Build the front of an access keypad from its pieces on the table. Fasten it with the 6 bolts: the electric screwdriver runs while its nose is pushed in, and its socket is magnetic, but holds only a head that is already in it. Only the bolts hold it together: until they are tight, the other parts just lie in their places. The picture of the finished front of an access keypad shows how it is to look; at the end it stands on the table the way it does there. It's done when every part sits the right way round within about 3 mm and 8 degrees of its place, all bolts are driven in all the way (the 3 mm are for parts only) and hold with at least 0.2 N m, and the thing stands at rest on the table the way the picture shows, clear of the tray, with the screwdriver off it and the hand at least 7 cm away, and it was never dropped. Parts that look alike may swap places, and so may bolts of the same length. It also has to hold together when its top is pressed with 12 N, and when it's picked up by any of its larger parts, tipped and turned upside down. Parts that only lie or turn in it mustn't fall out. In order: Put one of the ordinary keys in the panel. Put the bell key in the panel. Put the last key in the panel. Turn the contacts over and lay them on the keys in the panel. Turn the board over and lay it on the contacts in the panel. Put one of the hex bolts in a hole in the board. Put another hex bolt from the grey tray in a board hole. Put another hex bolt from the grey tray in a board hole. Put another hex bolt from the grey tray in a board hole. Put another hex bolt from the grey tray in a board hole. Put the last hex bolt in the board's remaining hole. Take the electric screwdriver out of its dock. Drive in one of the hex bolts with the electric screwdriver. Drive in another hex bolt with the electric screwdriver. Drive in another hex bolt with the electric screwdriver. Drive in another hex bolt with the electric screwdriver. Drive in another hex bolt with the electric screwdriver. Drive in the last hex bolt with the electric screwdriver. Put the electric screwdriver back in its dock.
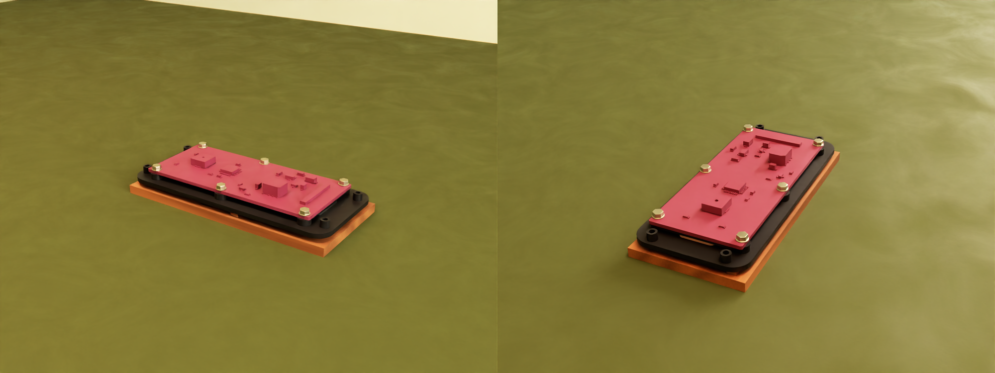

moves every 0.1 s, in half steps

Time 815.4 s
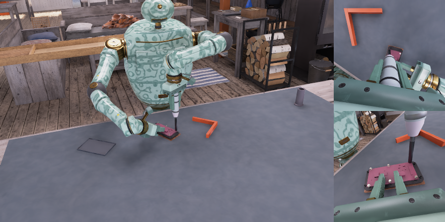C528 R483678544557550566576499435023e409634562 L501648540499600500436499423031e560586583

hold
hold
hold
hold
hold
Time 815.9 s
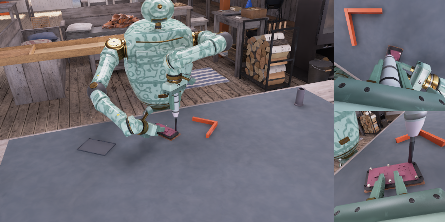C528 R483678544557550566576499435023e409634562 L501648540499600500436499423031e560586583

hold
hold
hold
hold
L500506500
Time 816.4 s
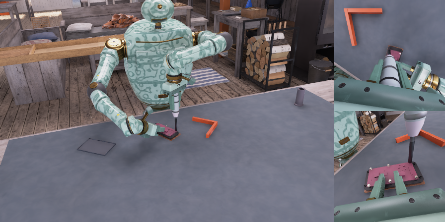C528 R483678544557550566576499435023e409634562 L501648540499600500436499423031e560586583

L500508500
L500510500
hold
L500508500
L500510500
